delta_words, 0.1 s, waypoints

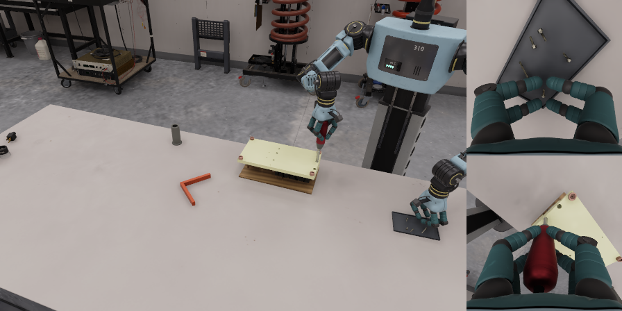R 332 709 1104, 4 100 1, -91 5 -42, 6, tips 19 -12 129, 19 11 128, -19 10 128, -19 -11 129. L 674 915 857, -3 100 -1, -31 0 95, 4, tips 19 10 109, 19 -10 109, -19 -10 109, -19 10 109. Base. Camera 929, 0 59 81, 100 0 0

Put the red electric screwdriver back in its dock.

R up 38 away 2 tipaway 1 close 6t499508497i500488496m500489495r500513495 L up 1 tipaway 0 close 1t500500500i500500500m500500500r500501500 B499500500
